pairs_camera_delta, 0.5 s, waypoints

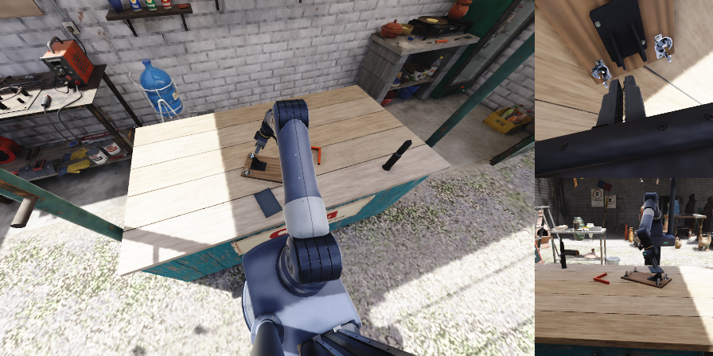R -56 -151 988, -37 55 75, -23 72 -65, 6. Base. Camera 1604, 0 -57 -82

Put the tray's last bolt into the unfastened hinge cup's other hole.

position x=-8 y=-2 z=+55 rotation rx=+7.0 ry=-2.9 rz=-12.7 grip=-6 | base forward=+0 left=+0 turn_left=+0.0
